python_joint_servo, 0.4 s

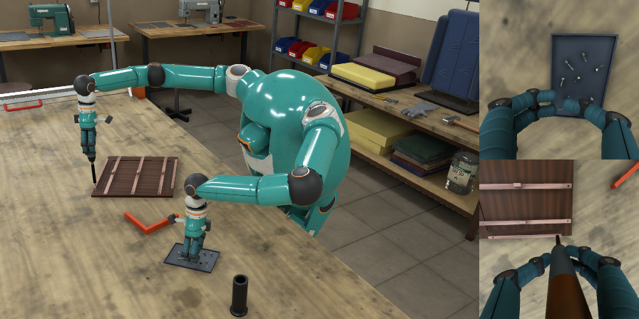R joints 93 62 -62 64 89 -92 -40, 620 -333 171, 3 4 -100, 46 89 5, 19, tips 0 -19 144, 12 17 145, -12 19 145. L joints 86 64 -77 104 -103 77 -77, 491 221 34, 6 5 -100, -75 -66 -8, 6, tips 0 12 129, 12 -11 131, -12 -11 130. Torso joints 434. Base. Camera 950 1110 890, -49 -73 -47, -84 54 5
right.servo_j([1.629, 1.084, -1.077, 1.117, 1.557, -1.606, -0.701])
right.gripper.move(0.019)
right.move_thumb(0.000, -0.019, 0.144)
right.move_index(0.012, 0.017, 0.145)
right.move_middle(-0.012, 0.019, 0.145)
left.servo_j([1.493, 1.110, -1.344, 1.821, -1.796, 1.340, -1.336])
left.gripper.move(0.006)
left.move_thumb(0.000, 0.012, 0.129)
left.move_index(0.012, -0.011, 0.131)
left.move_middle(-0.012, -0.011, 0.130)
torso.move(0.434)
base.move(0.000, 0.000, 0.000)

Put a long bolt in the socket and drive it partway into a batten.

right.servo_j([1.626, 1.083, -1.076, 1.116, 1.556, -1.603, -0.702])
right.gripper.move(0.005)
right.move_thumb(0.000, 0.009, 0.129)
right.move_index(0.012, -0.002, 0.137)
right.move_middle(-0.012, -0.005, 0.135)
left.move_index(0.012, -0.012, 0.131)
